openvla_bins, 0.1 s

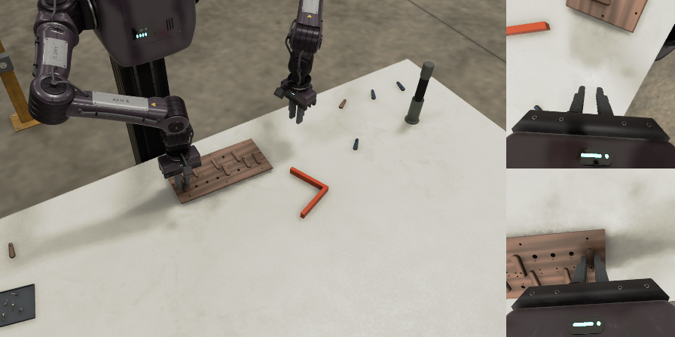R -206 46 1482, -1 68 73, -88 34 -32, 13. L 135 -162 1583, -1 68 73, -65 -56 51, 21. Base. Camera 1148, 0 -68 -74

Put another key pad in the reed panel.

128 128 128 128 128 128 65 128 128 128 128 128 128 49 128 128 128
